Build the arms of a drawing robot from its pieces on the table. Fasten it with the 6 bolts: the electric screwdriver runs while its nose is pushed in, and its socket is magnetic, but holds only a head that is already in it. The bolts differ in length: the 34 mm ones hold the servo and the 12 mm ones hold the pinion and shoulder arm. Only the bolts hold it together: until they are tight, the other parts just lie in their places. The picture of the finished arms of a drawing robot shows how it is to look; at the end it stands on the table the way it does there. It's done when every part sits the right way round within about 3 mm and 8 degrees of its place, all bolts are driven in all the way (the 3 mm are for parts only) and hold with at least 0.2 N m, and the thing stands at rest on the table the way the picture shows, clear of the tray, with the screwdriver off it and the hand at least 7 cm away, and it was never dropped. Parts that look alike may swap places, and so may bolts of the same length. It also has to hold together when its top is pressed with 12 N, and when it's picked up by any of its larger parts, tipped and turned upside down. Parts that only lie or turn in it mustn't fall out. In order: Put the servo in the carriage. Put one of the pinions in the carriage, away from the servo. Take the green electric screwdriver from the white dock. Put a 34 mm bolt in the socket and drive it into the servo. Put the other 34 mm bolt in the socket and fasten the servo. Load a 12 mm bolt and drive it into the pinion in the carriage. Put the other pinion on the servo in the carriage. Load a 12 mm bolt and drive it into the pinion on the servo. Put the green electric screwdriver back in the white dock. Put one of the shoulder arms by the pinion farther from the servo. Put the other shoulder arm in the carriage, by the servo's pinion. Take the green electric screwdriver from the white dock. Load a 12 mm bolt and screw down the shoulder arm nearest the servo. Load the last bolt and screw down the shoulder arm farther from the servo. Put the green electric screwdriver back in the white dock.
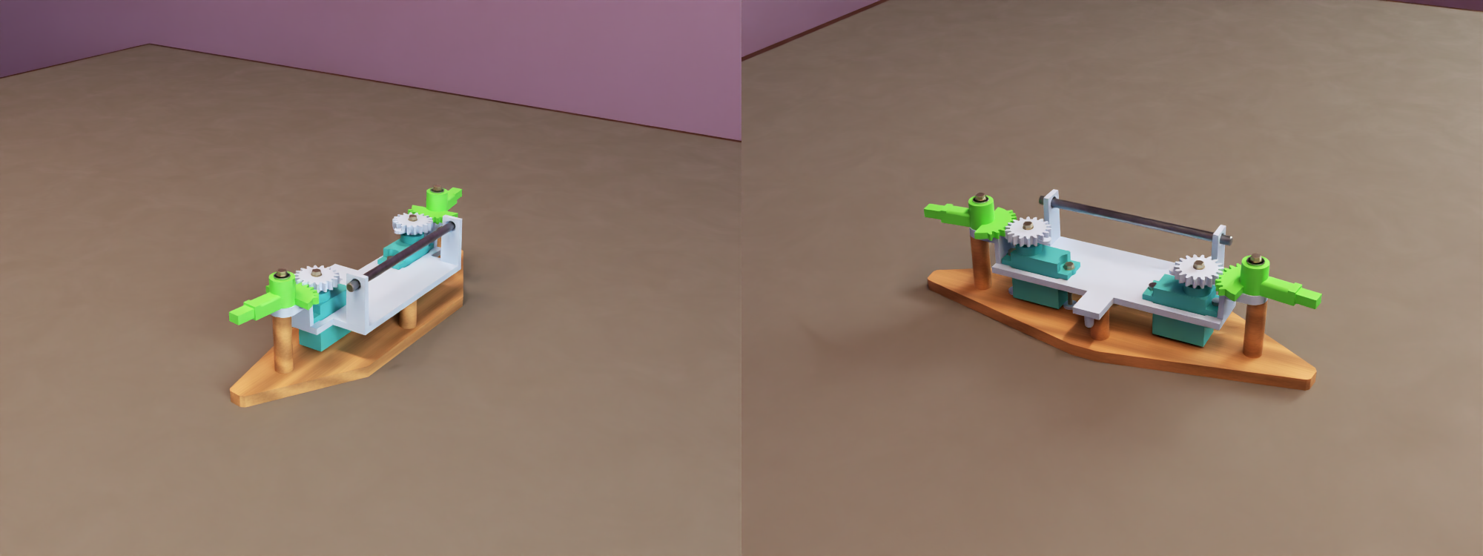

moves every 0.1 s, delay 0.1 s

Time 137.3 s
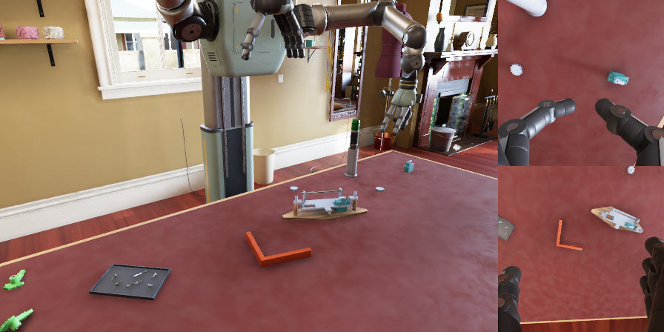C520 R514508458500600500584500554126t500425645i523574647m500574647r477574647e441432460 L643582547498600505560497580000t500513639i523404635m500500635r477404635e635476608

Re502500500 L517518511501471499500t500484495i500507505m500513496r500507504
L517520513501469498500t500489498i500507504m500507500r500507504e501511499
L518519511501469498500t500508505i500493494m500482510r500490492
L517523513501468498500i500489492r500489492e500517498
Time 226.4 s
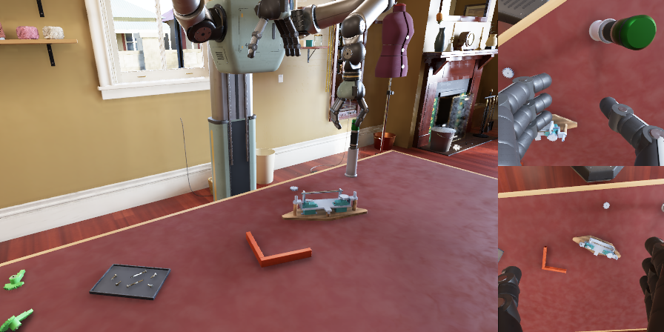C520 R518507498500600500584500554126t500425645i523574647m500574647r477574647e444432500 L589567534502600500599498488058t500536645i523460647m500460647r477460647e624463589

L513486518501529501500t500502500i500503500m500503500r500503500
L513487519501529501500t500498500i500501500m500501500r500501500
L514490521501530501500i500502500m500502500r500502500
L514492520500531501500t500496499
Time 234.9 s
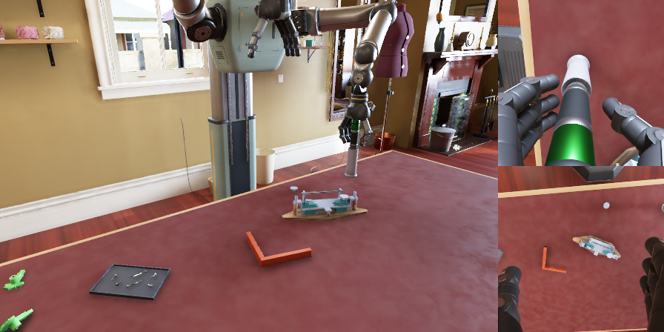C520 R518508498500600500584500554126t500425645i523574647m500574647r477574647e444431500 L601591549499600500554500416044t500532645i523469647m500469647r477469647e633477601

L499505501t500488497i500507499m500507499r500507499
L500504501t500500501i500501500m500501500r500501500
Lt500504501
Li500497500
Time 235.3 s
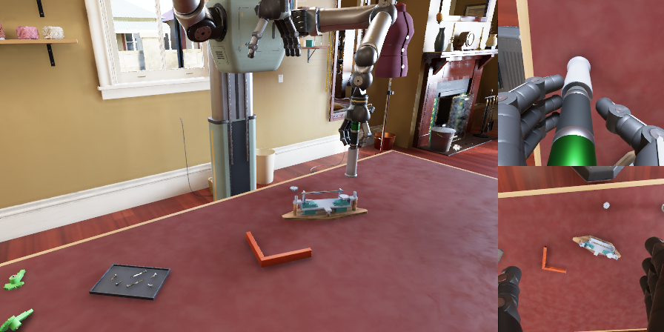C520 R518508498500600500584500554126t500425645i523574647m500574647r477574647e444431500 L601593549500600500554500416037t500528645i523473647m500472646r477472646e633478601

Lt500501500i500501500m500501500r500501500
Li500501500
Lt500499500m500501500r500501500
Lt500497500i500503500m500503500r500503500
Lt500494499r500502500
Lt500486496i500507498m500508498r500507499
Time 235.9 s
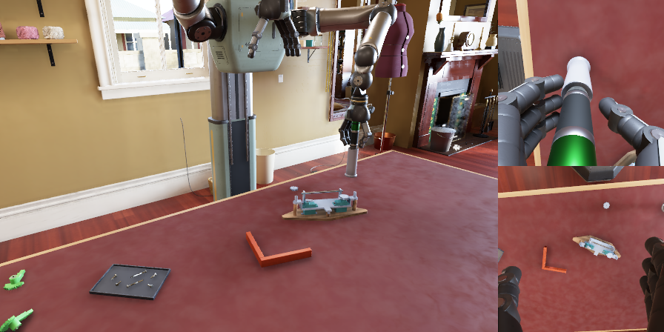C520 R518508498500600500584500554126t500425645i523574647m500574647r477574647e444431500 L601593549500600500554500416035t500527645i523475646m500474647r477474646e633478601

L499500500t500479492i500511497m500512497r500510497
Lt500503501i500499500m500501500r500500501
Lt500509503
Lt500507503i500497502r500497502
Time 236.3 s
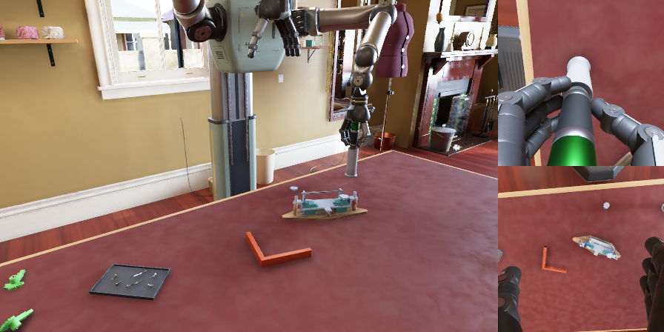C520 R518507498500600500584500554126t500425645i523574647m500574647r477574647e444431500 L601593549499600500554500416031t500523644i523477646m500474647r477477647e633478601

Lt500500501m500502500r500501500
Lt500490497i500505499m500506498r500505498
Lt500483494i500509497m500510497r500509497
Lt500484495
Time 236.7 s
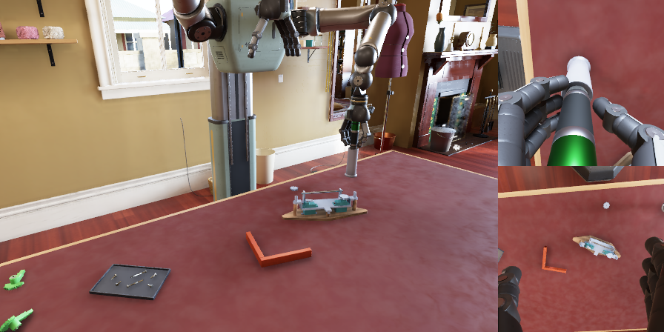C520 R518508498500600500584500554126t500425645i523574647m500574647r477574647e444431500 L601593549500600500554500416024t500517642i523483645m500475646r477483645e633478601

Lt500483493i500508498m500513497r500508498
Lt500481491i500507498m500516496r500507498
Lt500479489i500507498m500519495r500507498
Lt500476488i500508498m500523494r500509498
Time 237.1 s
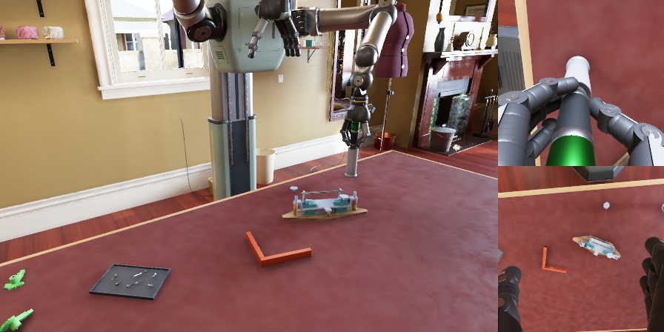C520 R518508498500600500584500554126t500425645i523574647m500574647r477574647e444431500 L601593549500600500554500416023t500515642i523490643m500474647r477490643e633478601

Lm500524493r500507498
Li500505499m500525493
Lt500476488m500526492r500503499
Lm500527492
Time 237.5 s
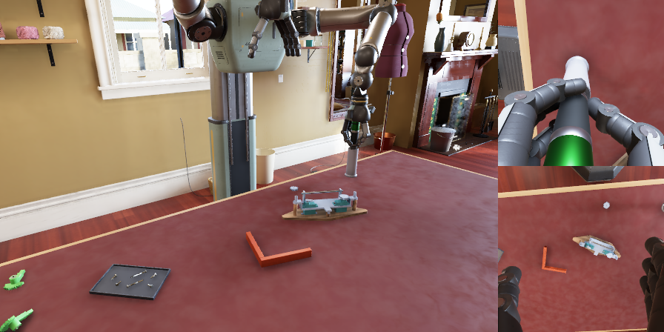C520 R518508498500600500584500554126t500425645i523574647m500574647r477574647e444431500 L601593549500600500554500416022t500513643i523498641m500473647r477498641e633478601

Li500502500
Lt500476487
Lm500528491
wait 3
L498498503
L498496502
L498492502
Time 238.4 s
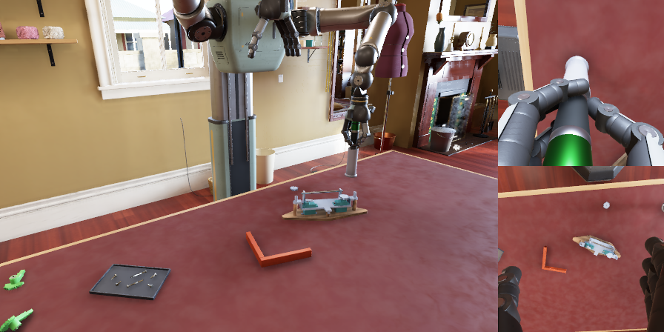C520 R518508498500600500584500554126t500425645i523574647m500574647r477574647e444431500 L601592549500600500554500416022t500513643i523499641m500473647r477498641e633478601

L498488501m500529491r500501500
L498482501
L499478500501499499500i500501499
L499472499m500530490r500501500
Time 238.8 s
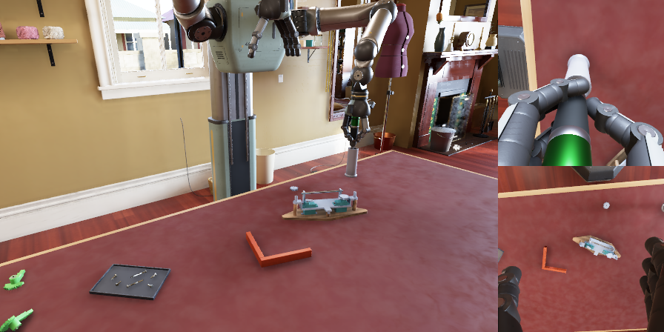C520 R518507498500600500584500554126t500425645i523574647m500574647r477574647e444431500 L601586549500600500554500416022t500512643i523499641m500472647r477499641e633474602

L498467500500500500500
L499465501
L500465501
L500467502m500531490
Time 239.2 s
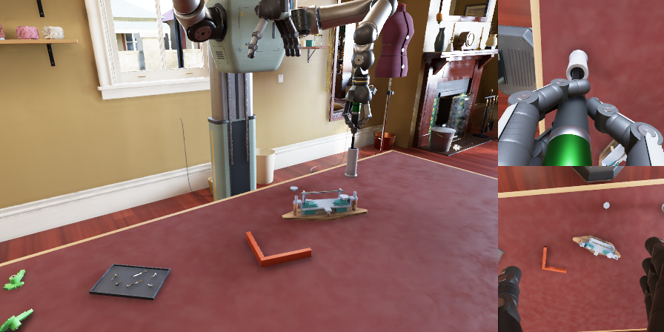C520 R518508498500600500584500554126t500425645i523574647m500574647r477574647e444431500 L600571549500600500554500416022t500512643i523499640m500472647r477499641e634467606

L500468502e497482505
L499475501t500477488
L499484500
L499491501
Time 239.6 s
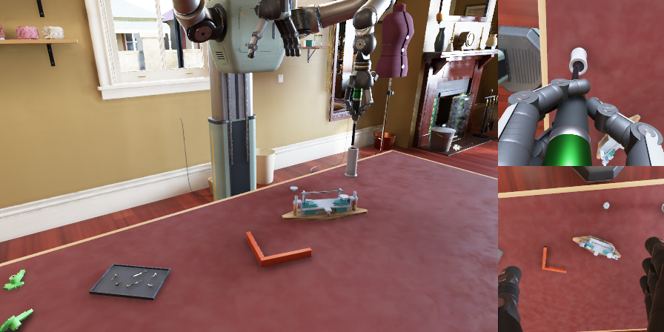C520 R518507498500600500584500554126t500425645i523574647m500574647r477574647e444432500 L601561549500600500554500416022t500512643i523499640m500472648r477499641e633461608

L499496501r500501500
Lt500477487m500532489
Li500501500
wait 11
Lt500477488
hold
hold
Lm500533489
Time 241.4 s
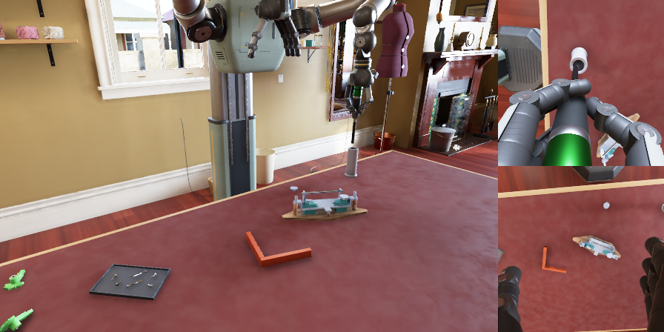C520 R518508498500600500584500554126t500425645i523574647m500574647r477574647e444431500 L601561549500600500554500416022t500512643i523501640m500472648r477501640e633461608

hold
hold
Lr500501500
Lm500533488
hold
Lt500477487
Li500501500
hold
hold
Lm500534488
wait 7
Lt500477488
hold
B504497500
B514489500
B526480500
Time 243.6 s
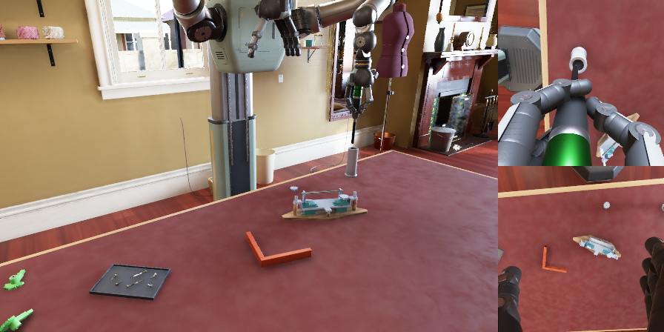C520 R518507497500600500584501554126t500425645i523574647m500574647r477574647e444431497 L600560547500600500554500416022t500512644i523501640m500471648r477501640e633461605

B536472501
B542467501
B545465500
B543466500
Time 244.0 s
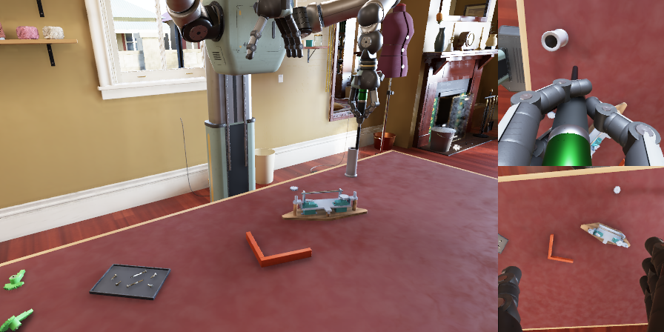C520 R516508472500600501584500554126t500425645i523574647m500574647r477574647e442432475 L598561523500600501554500416022t500512644i523501640m500471648r477501640e631461583

B537471500
B528478500
B516488500
hold
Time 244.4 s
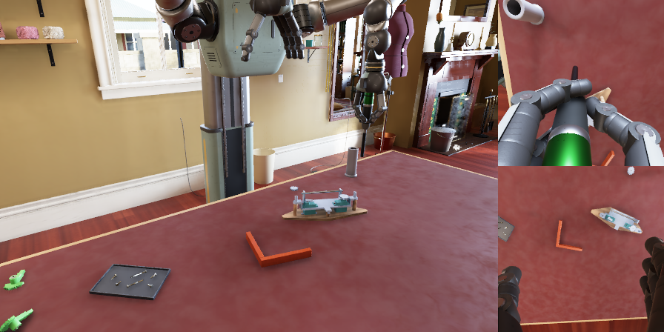C520 R514508456500600501584500554126t500425645i523574647m500574647r477574647e440431460 L597561507500600501554500416022t500512644i523501640m500471648r477501640e629461568

hold
hold
hold
hold
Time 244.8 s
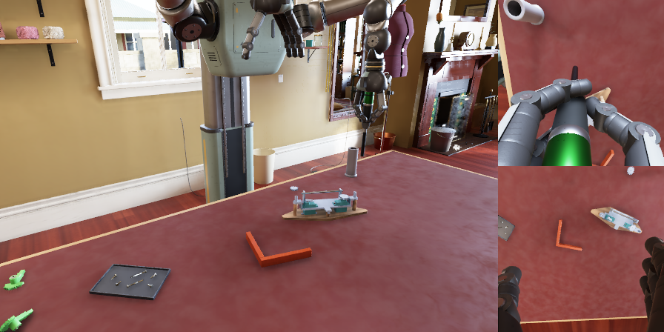C520 R515507459500600500584500554126t500425645i523574647m500574647r477574647e441431460 L597560510500600500554500416022t500512644i523501640m500471648r477501640e629461569

hold
hold
hold
hold
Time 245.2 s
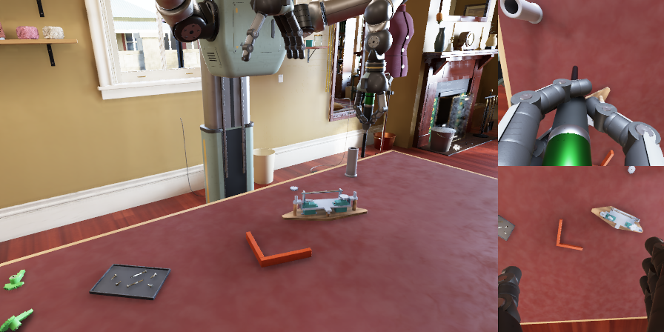C520 R514508458500600500584500554126t500425645i523574647m500574647r477574647e441432460 L597561508500600500554500416022t500512644i523501640m500471648r477501640e629461568

Lm500535487
hold
hold
Ri500504499r500504499
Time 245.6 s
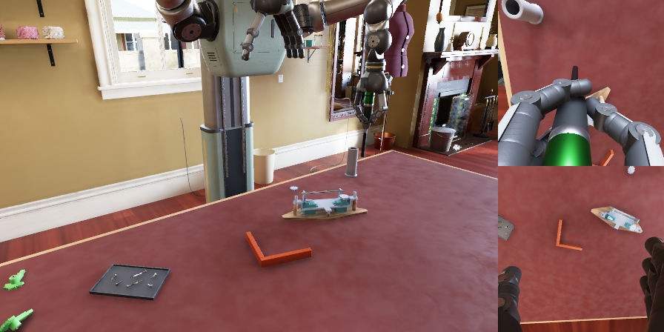C520 R515508458500600500584500554126t500425645i523574647m500574647r477574647e441431460 L597561509500600500554500416022t500512644i523501640m500472648r477501640e629461568

Ri500512494r500512494
Ri500518490r500518490
Ri500517490r500517490
Ri500513491r500513491
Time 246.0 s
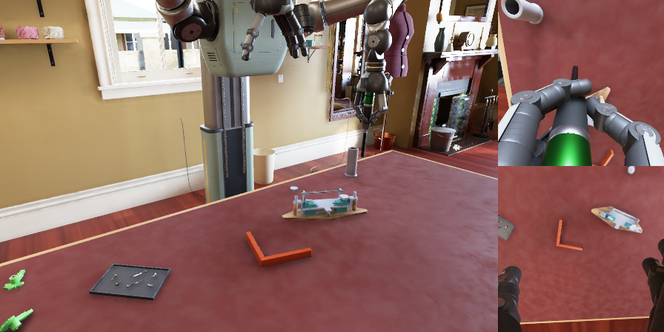C520 R515507458500600500584500554126t500425645i523590638m500574647r477590638e441431460 L597561509500600500554500416022t500512644i523501640m500472648r477501640e629461568

Ri500511492r500511492
Ri500509493r500509493
hold
hold
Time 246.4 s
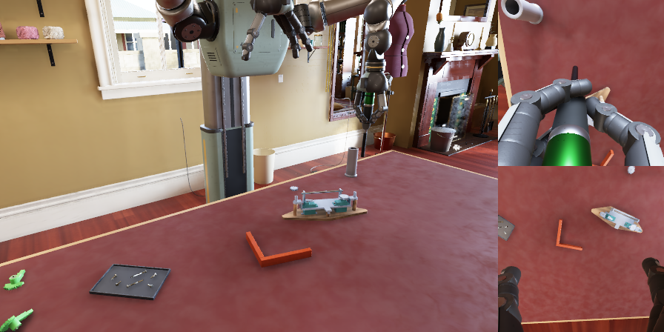C520 R515508458500600500584500554126t500424645i523602629m500574647r477602629e441431460 L597561509500600500554500416022t500512644i523501640m500472648r477501640e629461568

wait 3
R499500501t500501500m500499500
R496503499500501500500t500503501i500499501m500495502r500499501
R492507497500503500500t500509503i500496503m500486504r500496503e495500500
R486515493500505500500t500519506i500494505m500469506r500494505e489498503
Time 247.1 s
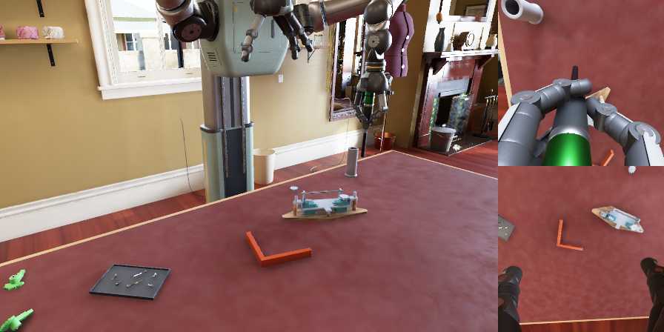C520 R513509457499600500585500552123t500428646i523601630m500568649r477601630e440432460 L597561509500600500554500416022t500512644i523501640m500472648r477501640e629461568

R481522489499507500500t500525506i500494505m500461504r500494505e486498504
R478528486499509500500t500529503i500494505m500457498r500494505e484500503
R475532484499510500500t500525500i500494505m500468495r500494505e483507498
R474535483499510500500t500519497i500493505m500480493r500493505
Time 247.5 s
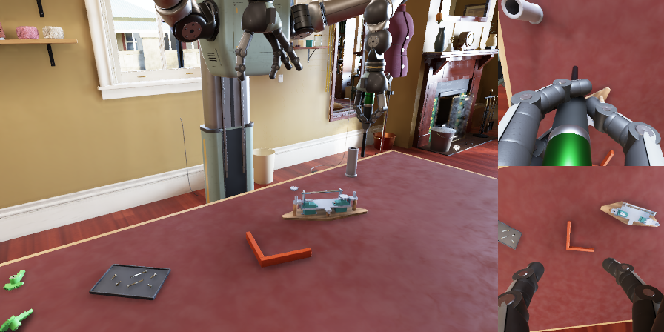C520 R504521451499600499591501541047t500456651i523594636m500521650r477594636e432432461 L597561509500600500554500416022t500512644i523501640m500472648r477501640e629461568

R474535483499511499500t500477494i500508493m500531497r500508493
R474535483499511499500t500475494e482521492
R474533483499510500500t500481495m500529499
R475533484499510500500t500497497m500508498
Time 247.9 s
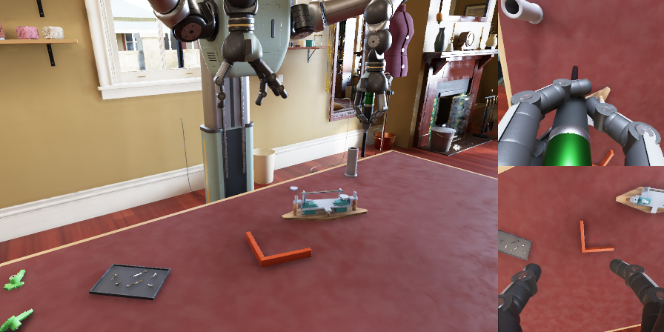C520 R493537443499600499597501526088t500441646i523601631m500547648r477601631e424442457 L597561508500600500554500416022t500512644i523501640m500472648r477501640e629461568

R475533484498511500500t500506499m500498499
R475534484498511500500t500509499i500501499r500501499
R475533484499510500500t500511499m500495497e484530494
R474533483499510500500t500511496m500493493
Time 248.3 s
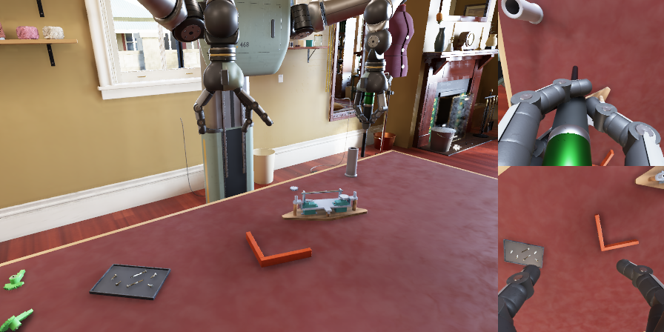C520 R482552436499600498599501510078t500449645i523602629m500544646r477602629e416453455 L597561509500600500554500416022t500512644i523501640m500472648r477501640e629461568

R474533482499510500500t500510495m500491489e484531497
R474534483498511500500t500508493m500490487
R474534484498511500500t500507491m500490490e484530500 Lt500478488
R475533484499510499500t500508488m500490495e485531501
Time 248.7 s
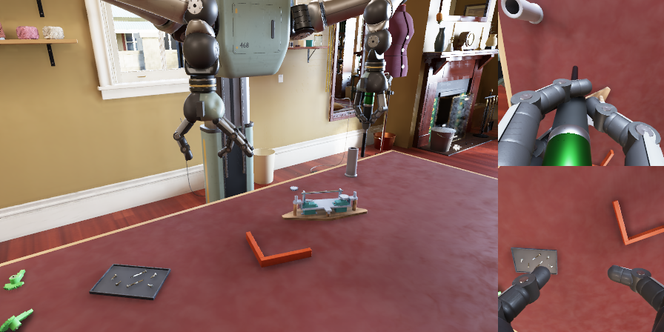C520 R471567428498600496600501494053t500460638i523603629m500531632r477603629e409466455 L597561508500600500554500416022t500512644i523501640m500472648r477501640e629461568

R474533484499510499500t500509491m500496499e487529502
R475533483498510500500t500508495m500496500e490526502
R475533483498511500500t500506498m500494500
R474533483499511499500t500505500m500491500e493521503
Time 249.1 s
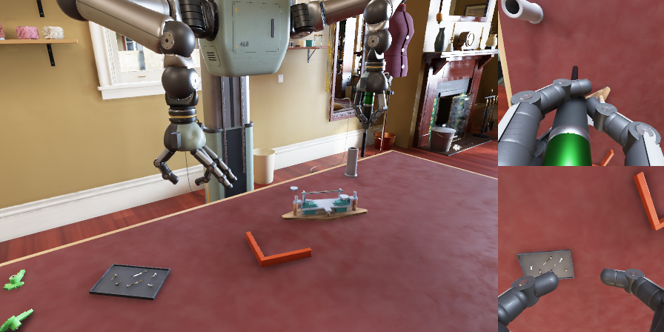C520 R460582420498600496598501479036t500471628i523603629m500525631r477603629e404477456 L597561508500600500554500416022t500512644i523501640m500472648r477501640e629461568

R475533483499511499500t500505501m500495500
R474534483498511499500t500506501m500495500
R475534483498511499500t500506501m500495500
R473536484498511500500t500504500m500496500
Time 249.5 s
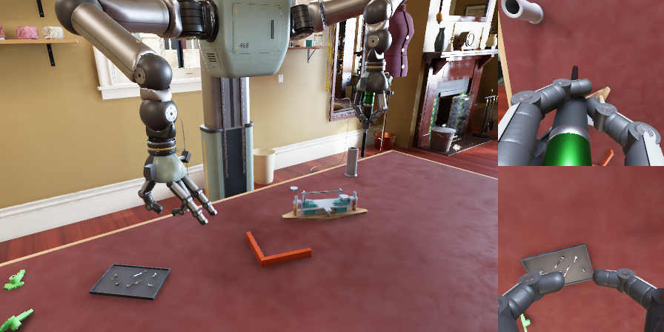C520 R448597413498600495593499462023t500476629i523603629m500517631r477603629e402484457 L597560508500600500554500416022t500512644i523501640m500472648r477501640e629461568

R474535483498510500500t500504500e505518498
R475534484499510499500t500504500 Lt500478489
R478532486499509499500t500504500
R484526490498507499500t500500499m500498499
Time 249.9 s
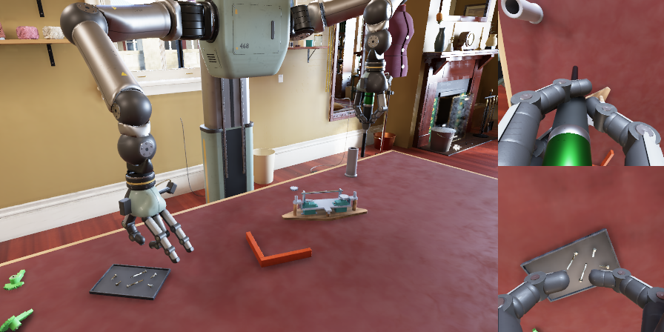C520 R438613405498600494586499449017t500481630i523603629m500515631r477603629e405492456 L597561508500600500554500416022t500512644i523501640m500472648r477501640e629461568

R490522494499504500500t500503498i500497503m500494497r500497503 Lt500477488r500501500
R495514497499502500500t500505496i500494505m500490494r500494505
R499508500t500502500i500501500m500502501r500501500 Li500501500
R500502501 Lm500536486
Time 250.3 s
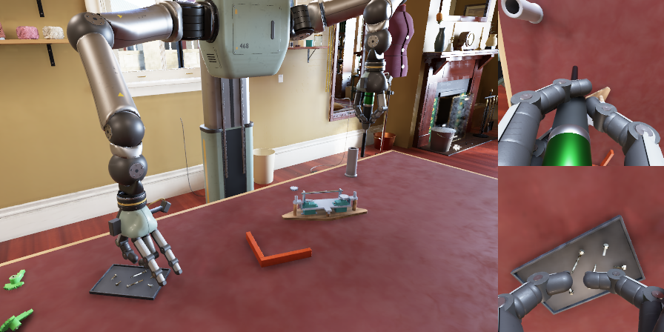C520 R435620403498600493584498445009t500484628i523600631m500511628r477600631e407496455 L597561508500600500554500416022t500512644i523502640m500471648r477502640e629461568

hold
hold
hold
hold
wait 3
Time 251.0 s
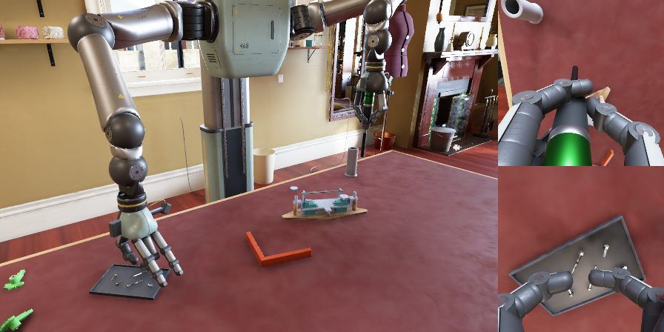C520 R435620403498600493584498446014t500483629i523602629m500515631r477602629e408496455 L597561508500600500554500416022t500512644i523502640m500471648r477502640e629461568

hold
hold
hold
hold
hold
hold
hold
hold
hold
hold
hold
hold
hold
hold
hold
hold
hold
hold
hold
hold
hold
hold
Lt500478489
hold
hold
Lt500477488
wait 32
R500501502
R500504502499500499500
R501507503499500498500
R500511503499500498500
R501512503498500498500
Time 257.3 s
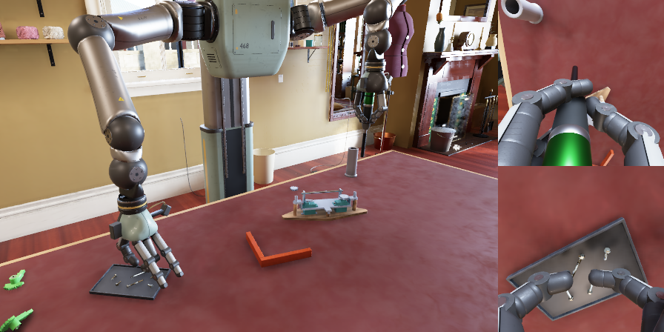C520 R435623404500600492584496446014t500483629i523602629m500515631r477602629e408498455 L597561508500600500554500416022t500512644i523502640m500471648r477502640e629461568

R501508502
R501505502
R501503501500500499500 Lt500478489
hold
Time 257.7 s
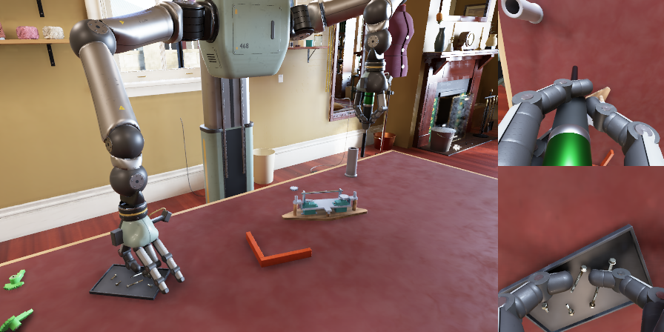C520 R435627404501600490584494446014t500483628i523602629m500515631r477602629e408499455 L597561508500600500554500416022t500512644i523502640m500472648r477502640e629461568

hold
hold
hold
Rt500499501 Lt500477488
Rt500499502
hold
Lm500537485
hold
hold
Rt500499502
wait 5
Rt500499503
R501502502
Rt500501501m500499500
Rt500501500i500499501m500497499r500499501
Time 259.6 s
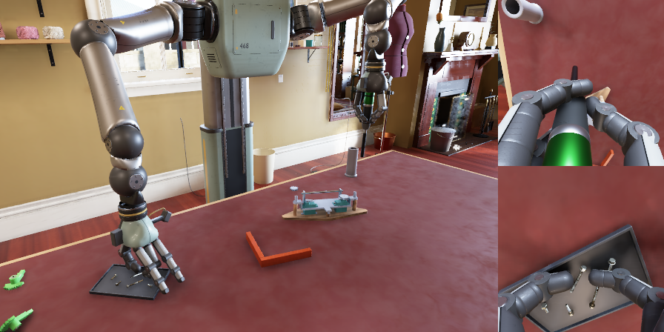C520 R435627404501600491584494446013t500484629i523603629m500514631r477603629e408499455 L597561509500600500554500416022t500512644i523502640m500472648r477502640e629461568

Rt500502499i500494505m500495498r500494505
Rt500503499m500495498
Ri500494505r500494505
Rt500502500i500494505m500497499r500494505
Rt500502500i500493505r500493505
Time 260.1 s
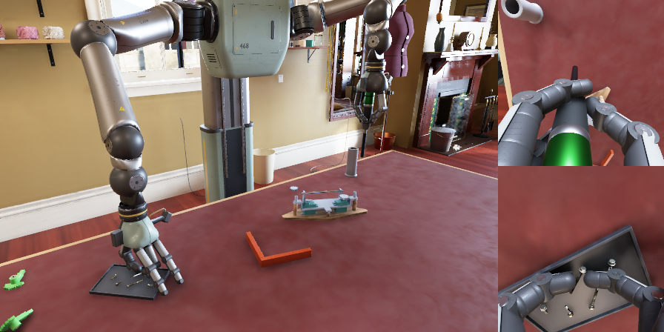C520 R435627404502600491584494446006t500486627i523596634m500510629r477596634e408499455 L597561508500600500554500416022t500512644i523502640m500472648r477502640e629461568

Rt500502500i500494504r500494504
Rm500498500
Rt500502501i500495503r500496503
Ri500494504m500498500r500495503
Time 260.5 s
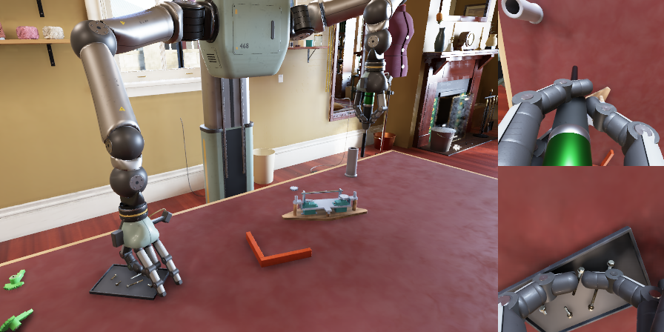C520 R436627404502600491584493446002t500488627i523592638m500507628r477590639e408499455 L597561508500600500554500416022t500512644i523502640m500472648r477502640e629461568

Rt500502501r500497502
Rt500502500m500498499r500499500
Rm500498500r500499500
Ri500496502r500498501
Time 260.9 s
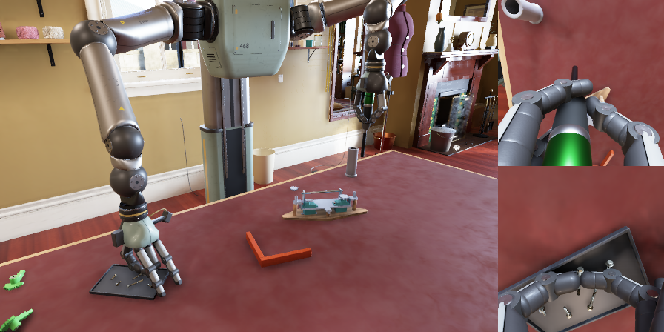C520 R436627404503599490584493446000t500490627i523590639m500506628r477587641e408499455 L597561508500600500554500416022t500512644i523502640m500472648r477502640e629461568

Rt500502500m500498500r500496502
hold
Ri500494503
Rm500497499r500497501
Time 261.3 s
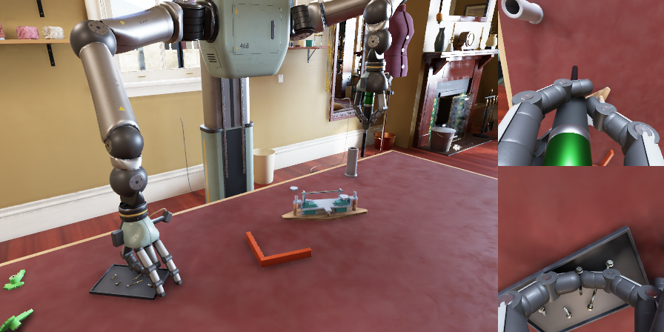C520 R436627404503599490584492446000t500491628i523589639m500506629r477585642e408499455 L597561508500600500554500416022t500512644i523502640m500472648r477502640e629461568

Ri500494504
hold
Rt500503499i500494503m500496498
Rt500505498i500496502m500493496r500499501
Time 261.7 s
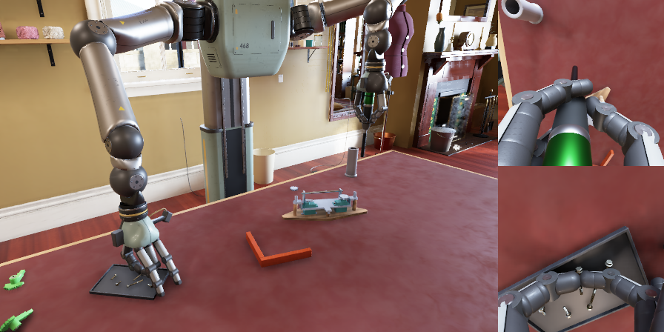C520 R436627404503599490584492446000t500491628i523588640m500506629r477584642e408499455 L597561508500600500554500416022t500512644i523502640m500472648r477502640e629461568

Rt500506497i500495503m500490494r500497502
Ri500493504r500496502
Rt500506497r500495502
R498500502t500505497m500492495
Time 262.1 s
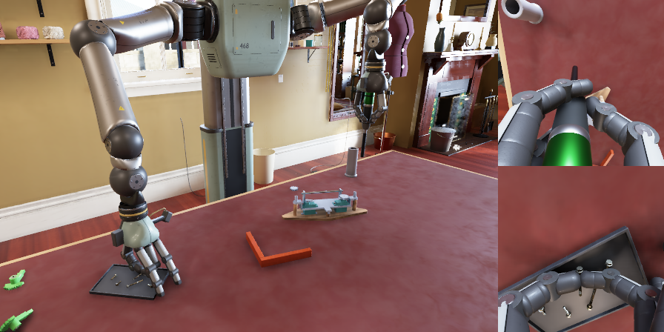C520 R436627404503599490584492446000t500491628i523587640m500506629r477582643e408499455 L597561509500600500554500416022t500512644i523502640m500472648r477502640e629461568

R498498502t500502499i500495502m500495497r500499501
R498493502i500499500m500496498r500504498
R498486502i500501499r500505498
R500483501t500503499m500495497r500504498
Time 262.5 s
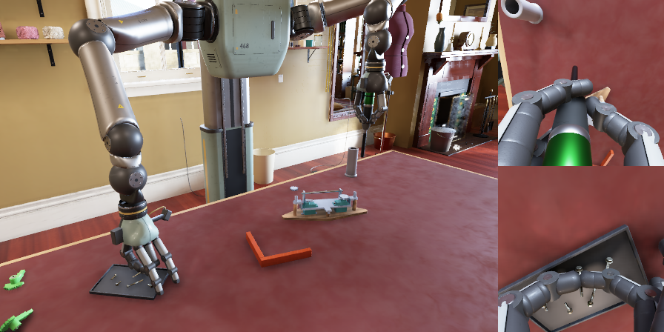C520 R435623404502600490584493446000t500491628i523586641m500505629r477586641e406498456 L597561508500600500554500416022t500512644i523502640m500472648r477502640e629461568

R500485501t500504498m500494496
R500491501i500500501m500493496r500499500
R500495501t500505498i500498501m500492495r500498501
Ri500497502m500491495r500497501
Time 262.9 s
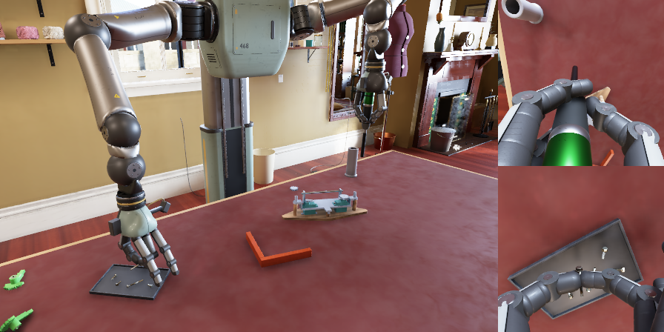C520 R436620404502600491584493446000t500492628i523586641m500505629r477585641e404496456 L597561508500600500554500416022t500512644i523502640m500472648r477502640e629461568

R500499501t500506497i500496502m500490494r500497502
Ri500496502m500489493r500496502
Rt500506496i500495502r500496502
Ri500496502r500496502
hold
